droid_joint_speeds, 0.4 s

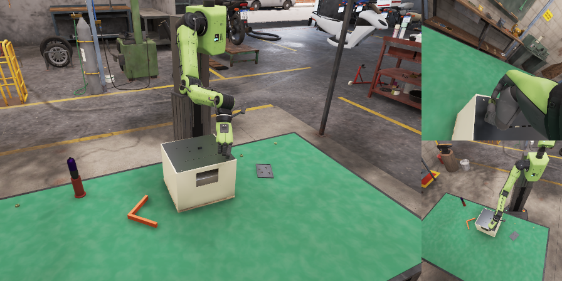R joints 31 26 67 -70 38, 616 -440 211, 0 0 -100, 70 -71 0, 4, tips 17 32 106, 18 60 108, 7 44 69, -10 41 60. Torso joints 849. Base. Camera 1276 -1179 846, -62 61 -49, 70 72 1

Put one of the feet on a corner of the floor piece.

[0.05, -0.05, -0.14, 0.17, -0.14, 0.99, 0.000, 0.000, 0.000, 0.000, 0.000, 0.000, 0.000, 0.000, 0.000, 0.000, 0.000, 0.000, 0.000, 0.000, 0.000, 0.000]
